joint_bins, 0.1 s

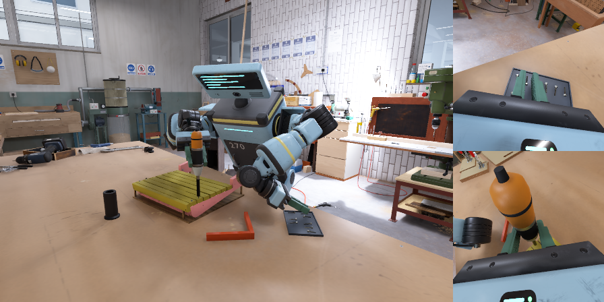R joints 115 -5 -59 67 -125 59 11, 673 180 944, 50 66 -56, 79 -61 0, 35. L joints 143 39 -136 87 -90 114 162, 482 460 795, -48 72 -50, 84 55 0, 13. Torso joints 261. Base. Camera 1240 719 1153, -78 -59 -22, -60 80 0

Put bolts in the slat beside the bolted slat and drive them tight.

128 128 128 129 127 128 129 0 128 128 128 128 128 128 128 30 128 128 128 128
